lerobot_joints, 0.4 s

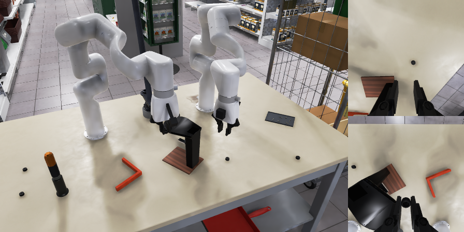R joints 28 3 5 110 0 66 32, 476 -70 244, 0 0 -100, 0 -100 0, 18. L joints 72 0 -55 127 0 53 -43, 486 196 167, -1 1 -100, 87 49 0, 30. Camera 1282 -328 856, -78 29 -55, 36 93 -3
{"right_j1.pos": 27.5, "right_j2.pos": 3.4, "right_j3.pos": 4.7, "right_j4.pos": 110.4, "right_j5.pos": -0.4, "right_j6.pos": 66.2, "right_j7.pos": 32.3, "right_grip.pos": 20, "left_j1.pos": 72.3, "left_j2.pos": 0.4, "left_j3.pos": -54.9, "left_j4.pos": 127.1, "left_j5.pos": 0.3, "left_j6.pos": 53.1, "left_j7.pos": -43.1, "left_grip.pos": 34}

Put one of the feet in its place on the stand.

{"right_j1.pos": 29.9, "right_j2.pos": -0.1, "right_j3.pos": 7.2, "right_j4.pos": 113.7, "right_j5.pos": 0.1, "right_j6.pos": 66.4, "right_j7.pos": 37.1, "right_grip.pos": 14, "left_j1.pos": 73.8, "left_j2.pos": 10.3, "left_j3.pos": -59.1, "left_j4.pos": 127.4, "left_j5.pos": 12.1, "left_j6.pos": 48.0, "left_j7.pos": -22.0, "left_grip.pos": 34}
